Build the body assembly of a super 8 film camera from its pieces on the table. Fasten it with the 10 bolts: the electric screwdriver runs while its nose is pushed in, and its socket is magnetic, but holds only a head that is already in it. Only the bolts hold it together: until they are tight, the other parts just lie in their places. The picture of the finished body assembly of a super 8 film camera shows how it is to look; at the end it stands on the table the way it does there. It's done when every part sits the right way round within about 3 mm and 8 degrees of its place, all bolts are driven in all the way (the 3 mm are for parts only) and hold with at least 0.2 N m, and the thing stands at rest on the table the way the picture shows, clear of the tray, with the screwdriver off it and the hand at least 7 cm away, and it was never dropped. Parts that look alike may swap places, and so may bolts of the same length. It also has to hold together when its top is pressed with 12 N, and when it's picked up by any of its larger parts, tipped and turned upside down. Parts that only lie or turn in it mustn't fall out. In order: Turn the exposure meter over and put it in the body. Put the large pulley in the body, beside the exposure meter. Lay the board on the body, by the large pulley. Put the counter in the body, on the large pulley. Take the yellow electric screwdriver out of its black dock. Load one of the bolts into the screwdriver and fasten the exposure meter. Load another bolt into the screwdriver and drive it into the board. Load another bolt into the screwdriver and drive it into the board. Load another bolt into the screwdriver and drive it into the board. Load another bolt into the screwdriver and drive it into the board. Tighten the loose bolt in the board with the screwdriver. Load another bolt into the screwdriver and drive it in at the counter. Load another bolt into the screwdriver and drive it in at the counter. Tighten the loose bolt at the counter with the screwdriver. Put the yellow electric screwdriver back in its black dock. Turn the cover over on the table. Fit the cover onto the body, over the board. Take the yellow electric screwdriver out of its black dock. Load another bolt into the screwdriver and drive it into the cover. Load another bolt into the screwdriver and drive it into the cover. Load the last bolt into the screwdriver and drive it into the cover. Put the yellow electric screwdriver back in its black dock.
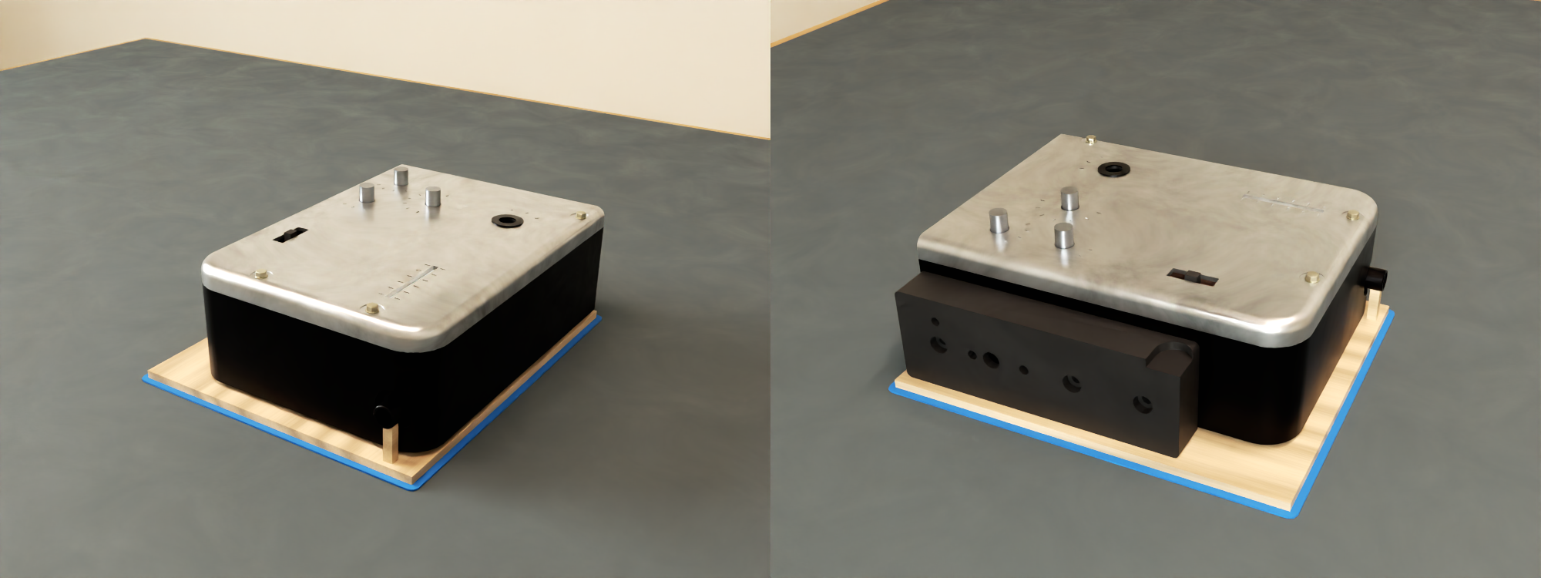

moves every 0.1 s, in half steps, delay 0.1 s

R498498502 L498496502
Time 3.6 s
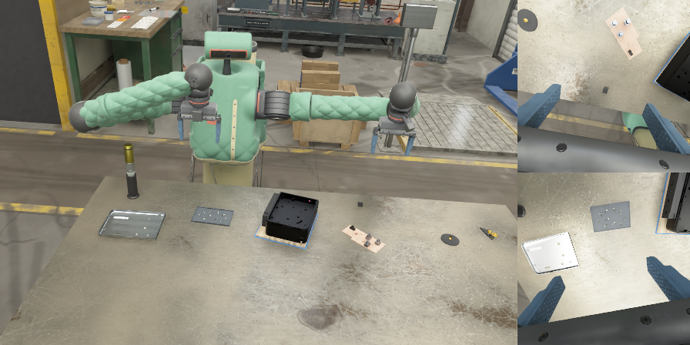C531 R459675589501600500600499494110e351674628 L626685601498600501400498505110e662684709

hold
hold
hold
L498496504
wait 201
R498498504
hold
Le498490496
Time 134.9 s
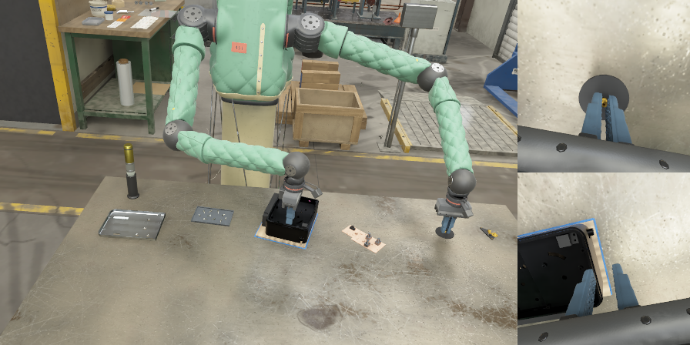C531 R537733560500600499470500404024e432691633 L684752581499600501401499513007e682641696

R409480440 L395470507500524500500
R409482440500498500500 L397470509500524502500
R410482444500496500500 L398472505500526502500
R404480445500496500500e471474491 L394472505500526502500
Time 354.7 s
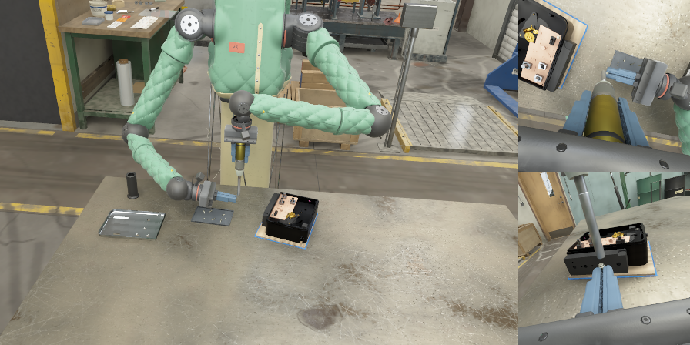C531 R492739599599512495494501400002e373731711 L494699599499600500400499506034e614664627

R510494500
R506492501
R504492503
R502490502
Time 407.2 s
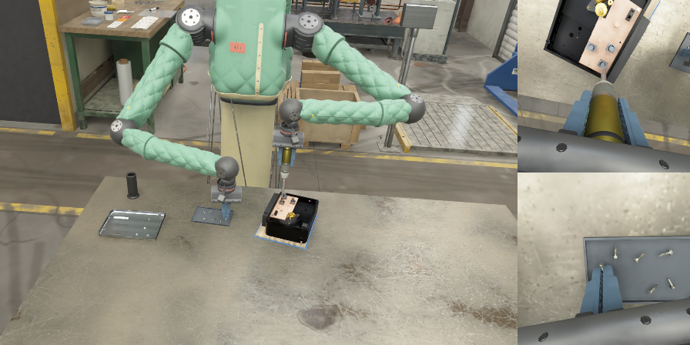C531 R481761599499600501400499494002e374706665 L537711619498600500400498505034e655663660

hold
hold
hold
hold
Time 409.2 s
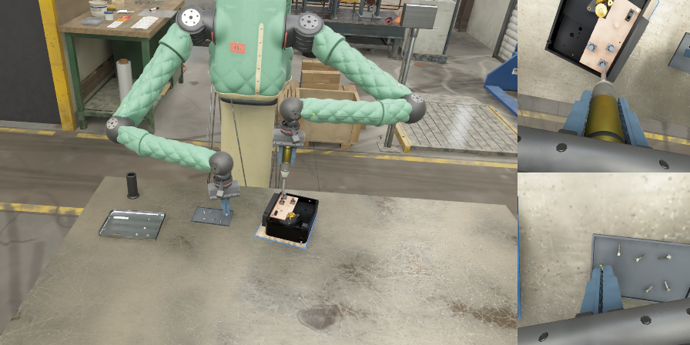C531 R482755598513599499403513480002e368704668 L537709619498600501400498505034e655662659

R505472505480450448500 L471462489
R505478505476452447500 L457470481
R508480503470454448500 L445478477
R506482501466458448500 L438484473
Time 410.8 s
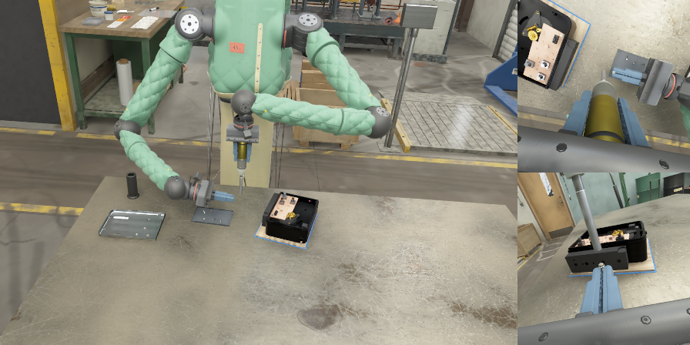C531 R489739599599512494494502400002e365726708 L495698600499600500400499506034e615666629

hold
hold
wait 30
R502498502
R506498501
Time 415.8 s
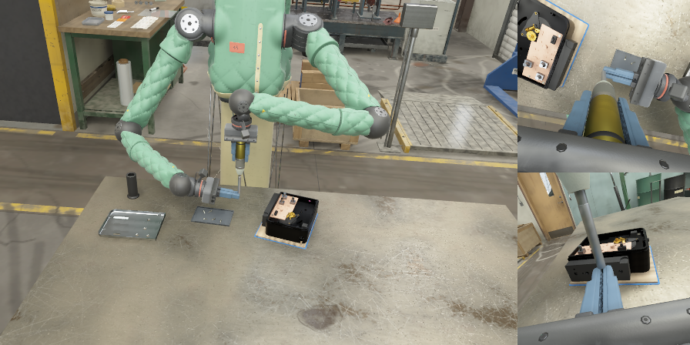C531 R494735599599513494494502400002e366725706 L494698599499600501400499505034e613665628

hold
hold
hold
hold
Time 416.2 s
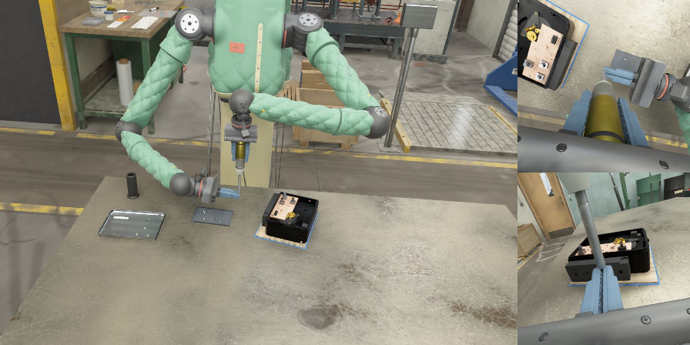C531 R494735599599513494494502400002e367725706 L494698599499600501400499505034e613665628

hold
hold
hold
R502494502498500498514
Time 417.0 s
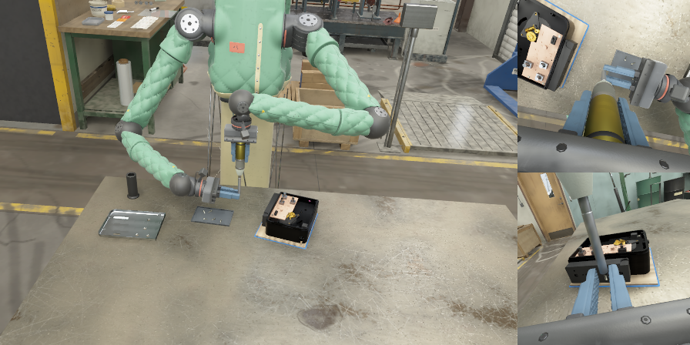C531 R494735599599512494494501400014e367726706 L494699599499600500400499506034e613665628

hold
hold
hold
hold
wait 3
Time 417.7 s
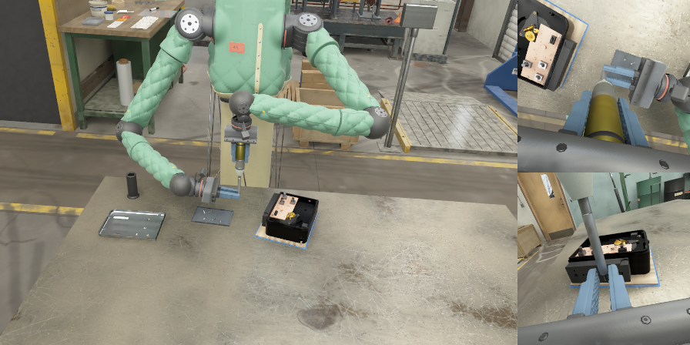C531 R494735599599512494494501400014e367726706 L494699599499600501400499506034e613666628

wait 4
R500498502
R494498501 L508494503
R488500502502500500500 L516492503
R481502503508502503500 L534490502
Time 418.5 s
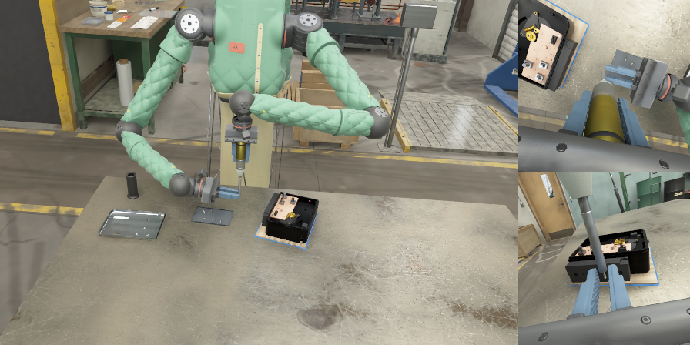C531 R493735599599512494494501400014e367726706 L495699599499600501400499506034e614666628

R477504502515504509500 L553490501
R476506500528506513500 L573492502
R474510500541510519500 L587496502e573484539
R476512498555514525500 L595500504
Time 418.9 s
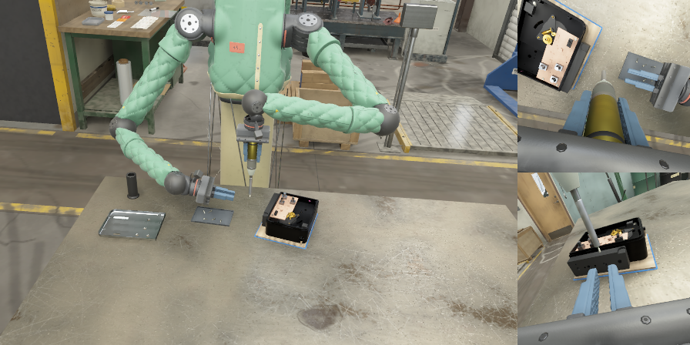C531 R488737599598519494490517402014e361722705 L507698599499600500400499506034e623664633

R482512497560518526500 L592504505
R484512497562522529500 L582512508
R482514499562526529500 L568518505
R480512499560530528500 L546522504
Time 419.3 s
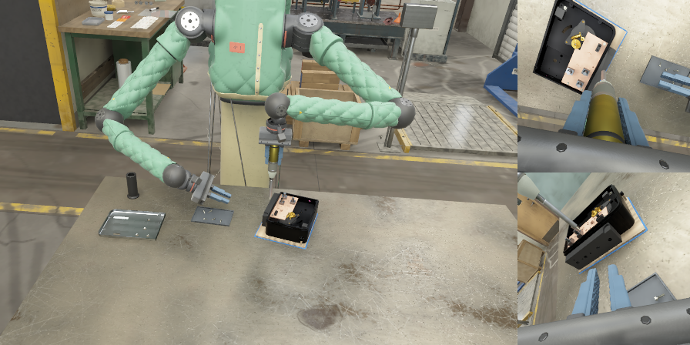C531 R484740598591542494470553420014e350709696 L525700600498600500400498506034e639661644

R482512499558534528500 L526522502
R482512497556536530500 L510514502
R482512499554538529500 L504506503
R482512499552542529500e508482465 L500502502
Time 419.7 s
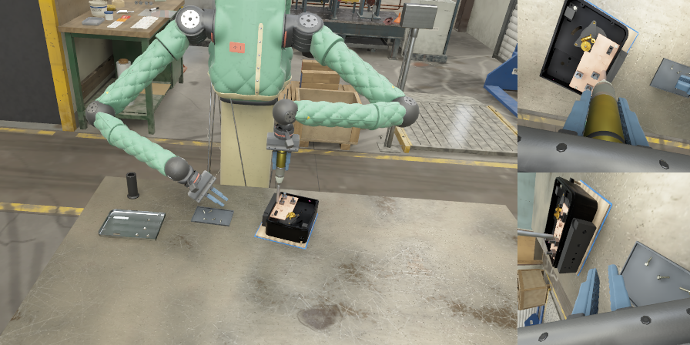C531 R480744598578562494442570458014e345698687 L530705600499600501400499506034e645662649

R480512499550546531500
R480512499546548530500
R480512497542552529500
R484512497540552529500
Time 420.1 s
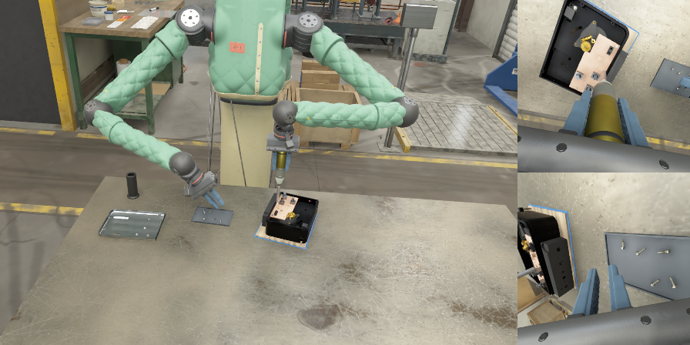C531 R476747597561579496421561507014e345694681 L530706600499600501400499506034e645662649

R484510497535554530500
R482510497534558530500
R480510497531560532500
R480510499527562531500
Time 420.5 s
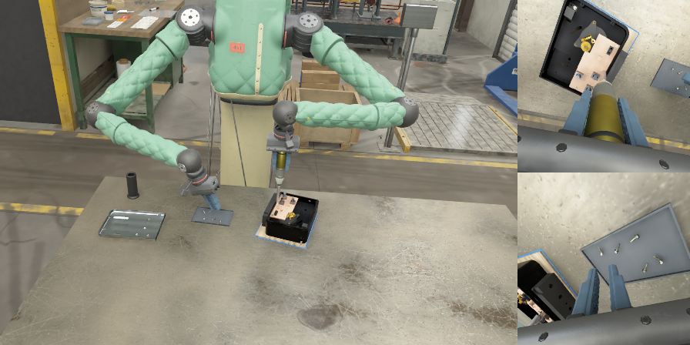C531 R472750596541591497423537553014e349694676 L530706600499600501400499506034e645662649

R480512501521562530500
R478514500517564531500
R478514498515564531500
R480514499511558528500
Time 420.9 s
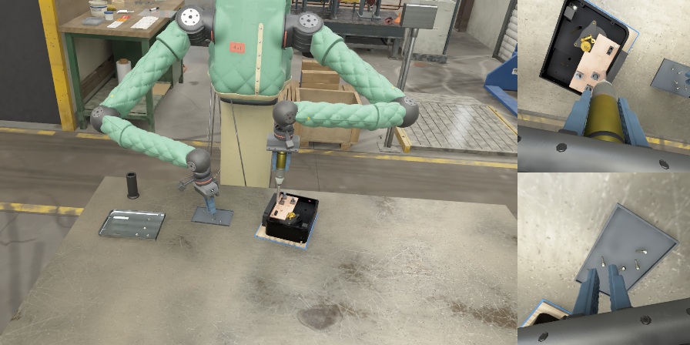C531 R468753596519598498450511586014e355696672 L530706600499600501400499506034e645662649

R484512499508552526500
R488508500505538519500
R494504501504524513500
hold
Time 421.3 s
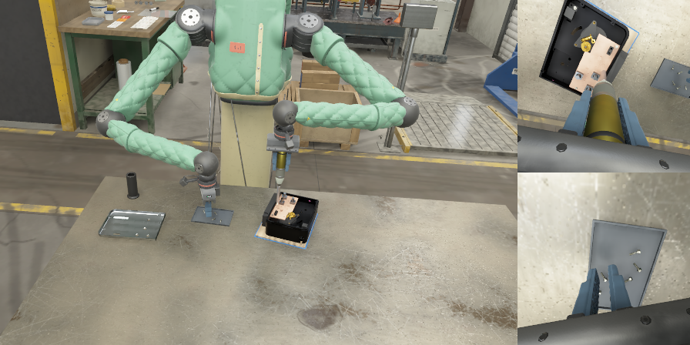C531 R465755595503600500481500598014e361699669 L531706600499600501400499506034e645662649

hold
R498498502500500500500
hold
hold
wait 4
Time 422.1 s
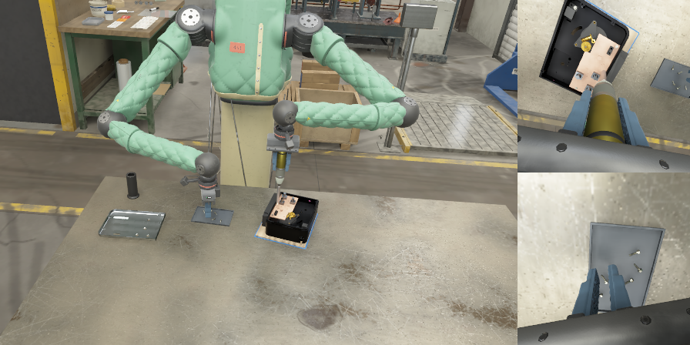C531 R465756595501600501484499599014e362699668 L531706600499600501400499506034e645662649

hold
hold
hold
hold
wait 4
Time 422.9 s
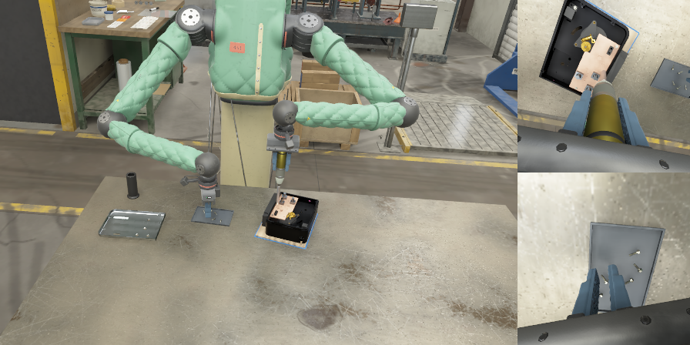C531 R465756595501600501484499599014e362699668 L531706600499600501400499506034e645662649

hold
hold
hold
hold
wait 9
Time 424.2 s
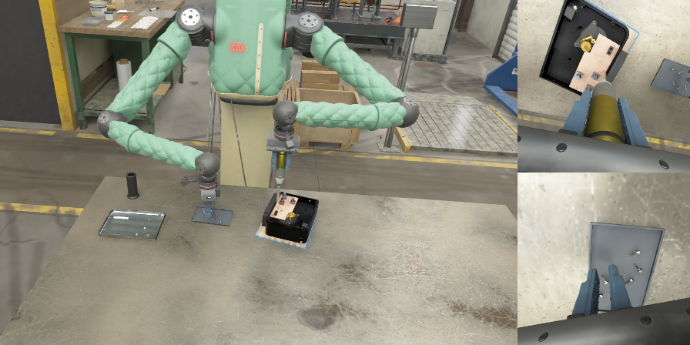C531 R465756595501600501484499599014e362699668 L531706600499600501400499506034e645662649

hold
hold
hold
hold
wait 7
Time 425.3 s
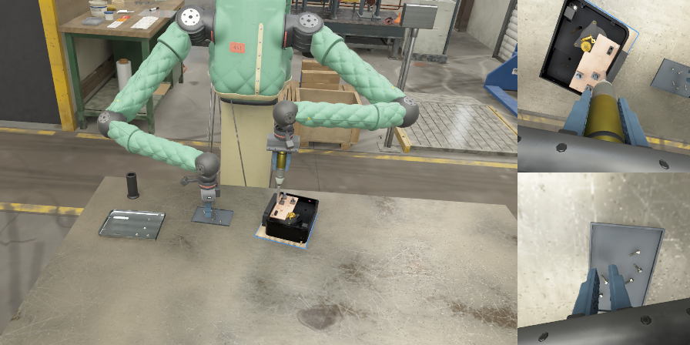C531 R465756595501600501484499599014e362699668 L531706600499600501400499506034e645662649

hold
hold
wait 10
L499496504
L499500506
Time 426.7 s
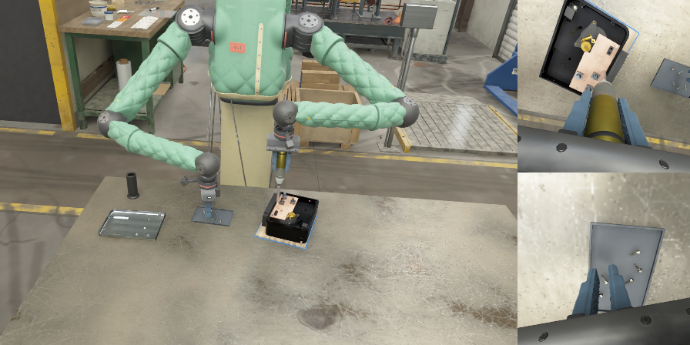C531 R465756595501600501484499599014e362699668 L531706600499600501400499506034e645662649

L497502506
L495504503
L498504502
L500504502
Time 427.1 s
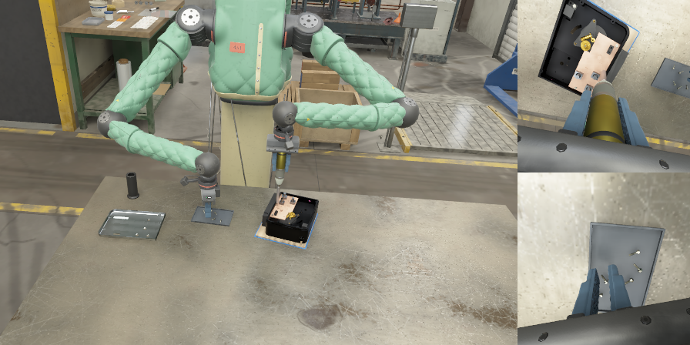C531 R465756595501600501484499599014e362699668 L530707600499600501400499506034e645663649

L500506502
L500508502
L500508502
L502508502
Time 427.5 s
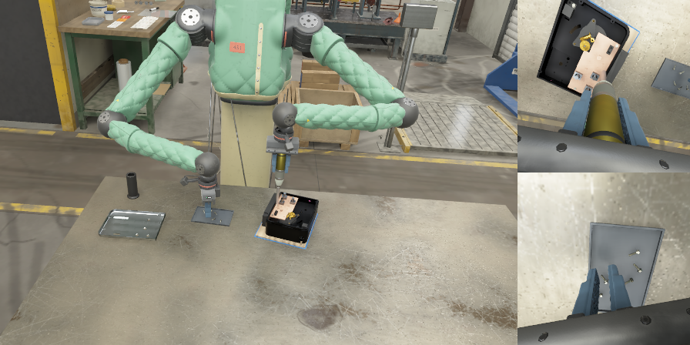C531 R465756595501600501484499599014e362699668 L530708600498600500400498506034e645663650

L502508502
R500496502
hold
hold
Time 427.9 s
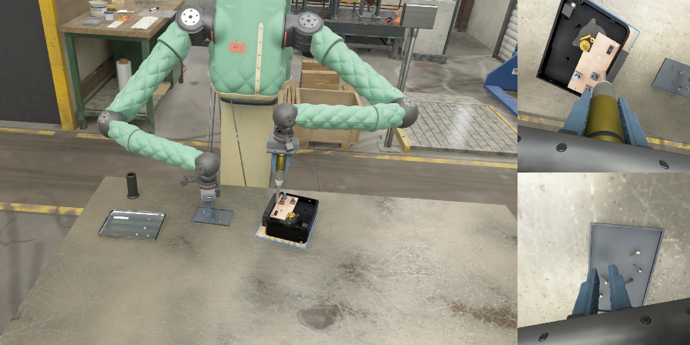C531 R465756595501600501484499599014e362699668 L530708600498600501400498506034e645664650

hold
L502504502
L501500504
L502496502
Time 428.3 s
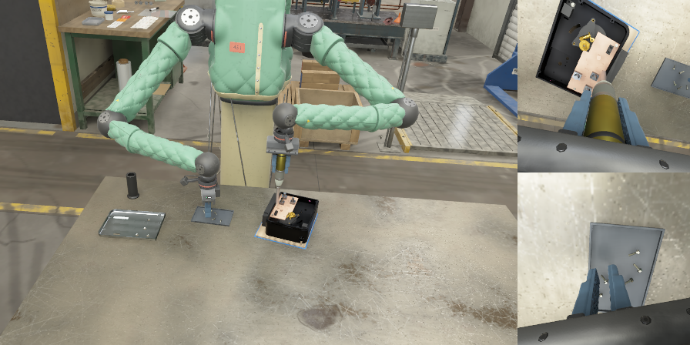C531 R465756595501600501484499599014e362699668 L530708600498600501400498506034e645664650

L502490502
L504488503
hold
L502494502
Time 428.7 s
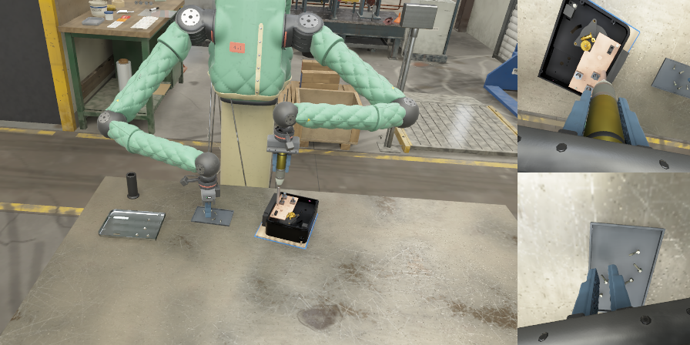C531 R465756595501600501484499599014e362699668 L531707600499600501400498506034e645663650

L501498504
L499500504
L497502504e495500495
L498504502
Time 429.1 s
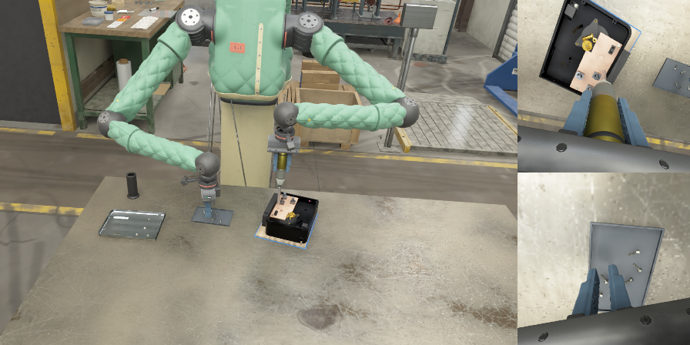C531 R465756595501600501484499599014e362699668 L531707601499600500400499506034e646663650

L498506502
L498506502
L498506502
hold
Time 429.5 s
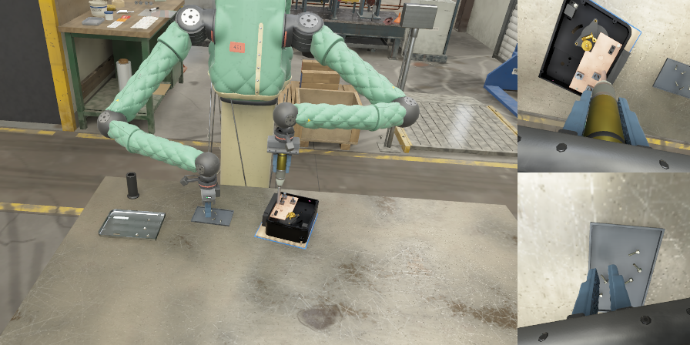C531 R465756595501600501484499599014e362699668 L531708601499600500400499506034e646663650

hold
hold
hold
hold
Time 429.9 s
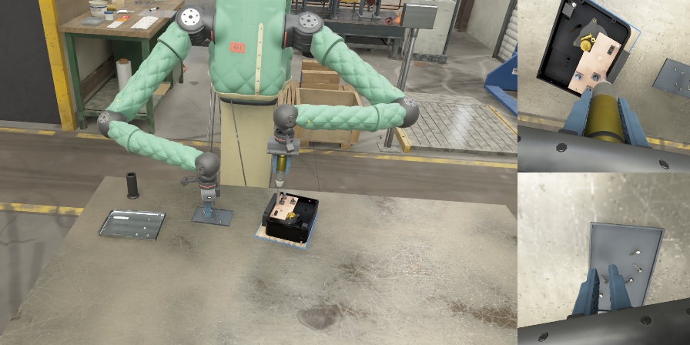C531 R465756595501600501484499599014e362699668 L531709600498600501400498506034e646663650

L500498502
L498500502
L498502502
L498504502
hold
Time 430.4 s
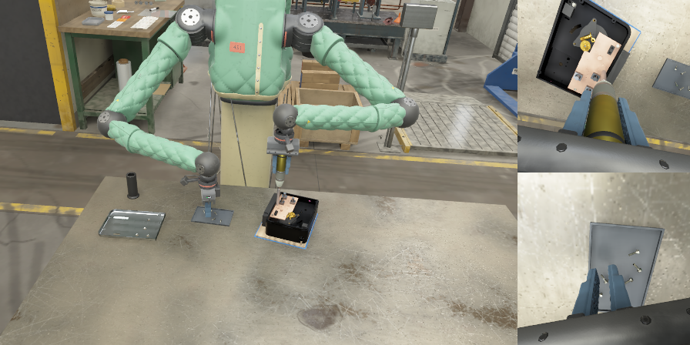C531 R465756595501600501484499599014e362699668 L531709600498600500400498506034e645663650

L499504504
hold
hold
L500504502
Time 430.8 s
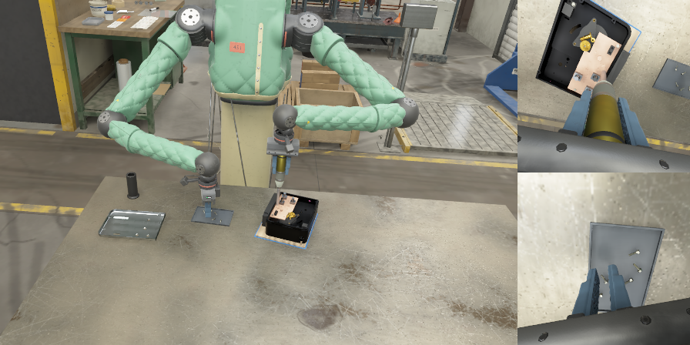C531 R465756595501600501484499599014e362699668 L531710601498600500400498506034e646663650

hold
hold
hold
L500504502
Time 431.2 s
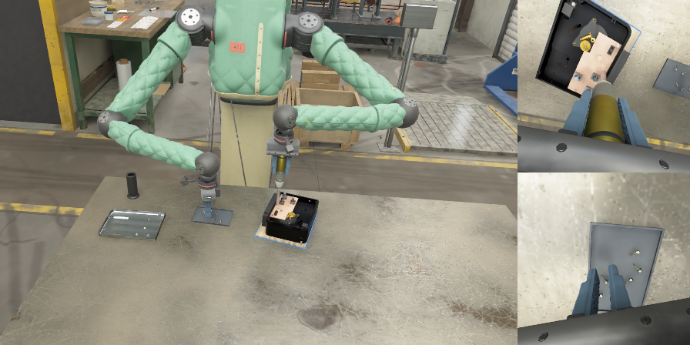C531 R465756595501600501484499599014e362699668 L531710600498600500400498506034e646664650

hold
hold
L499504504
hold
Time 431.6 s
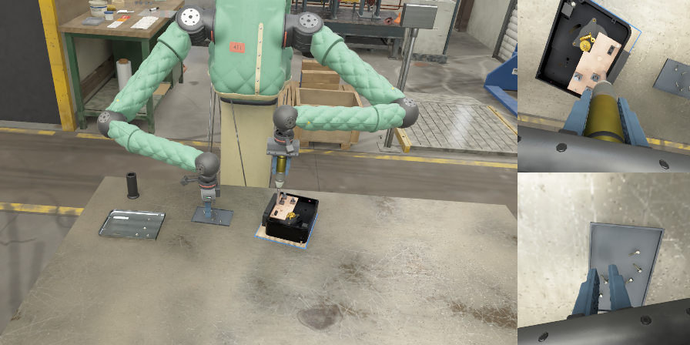C531 R465756595501600501484499599014e362699668 L531710600498600501400498506034e646664650

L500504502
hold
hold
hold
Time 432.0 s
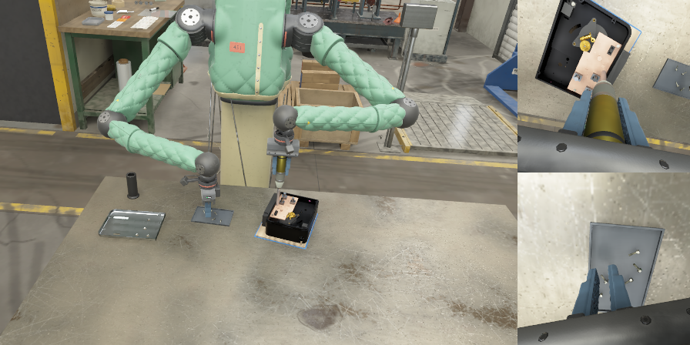C531 R465756595501600501484499599014e362699668 L531711600498600501400498506034e646664650

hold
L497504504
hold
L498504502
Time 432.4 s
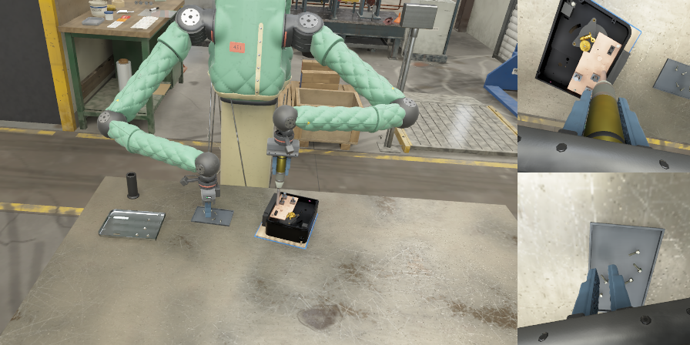C531 R465756595501600501484499599014e362699668 L531711600498600500400498506034e645664650

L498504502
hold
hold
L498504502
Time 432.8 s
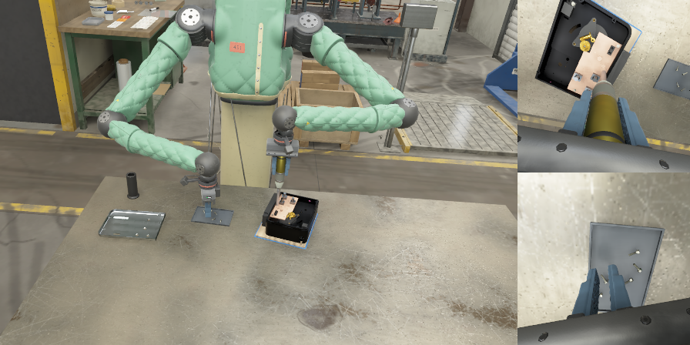C531 R465756595501600501484499599014e362699668 L531711600499600501400499506034e645664650

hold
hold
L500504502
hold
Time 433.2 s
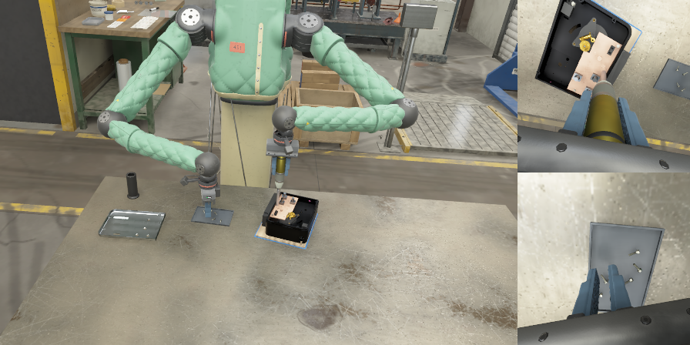C531 R465756595501600501484499599014e362699668 L531711600499600501400499506034e645664650

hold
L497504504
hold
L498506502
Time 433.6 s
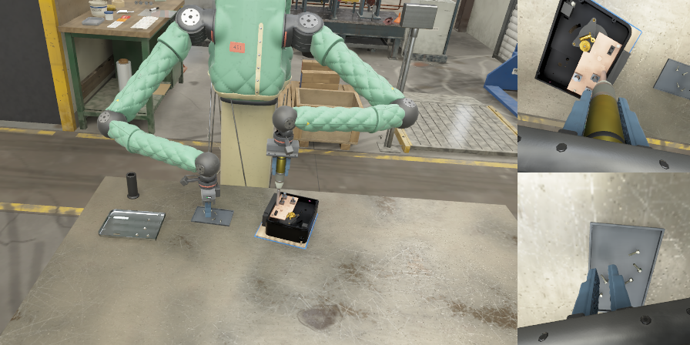C531 R465756595501600501484499599014e362699668 L531711600499600501400499506034e645664650

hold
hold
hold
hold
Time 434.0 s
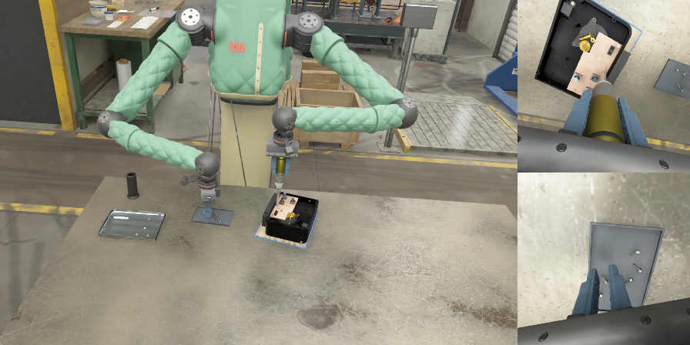C531 R465756595501600501484499599014e362699668 L531711600499600501400499505034e645664650

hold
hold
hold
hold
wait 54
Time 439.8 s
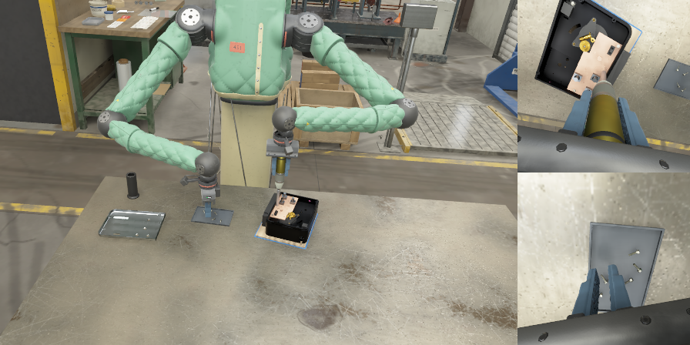C531 R465756595501600501484499599014e362699668 L531711600499600501400499506034e645664650

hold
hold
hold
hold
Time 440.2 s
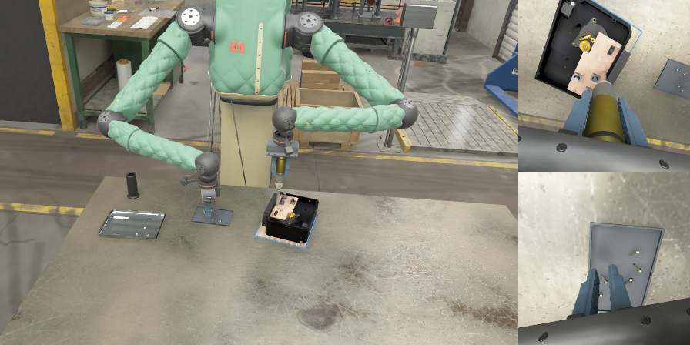C531 R465756595501600501484499599014e362699668 L531711600499600501400499506034e645664650

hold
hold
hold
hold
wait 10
